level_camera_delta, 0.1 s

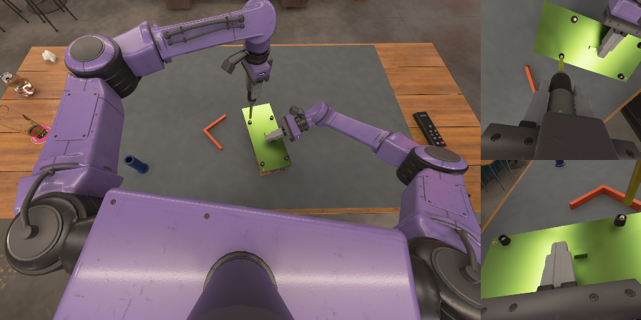R 116 639 345, -85 48 -21, -24 0 97, 0. L 42 462 430, 0 100 0, 37 0 -93, 33. Base. Camera 727, 0 93 36, 100 0 0

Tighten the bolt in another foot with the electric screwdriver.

R500504499500500499501 L501513501500500500490 B500500500
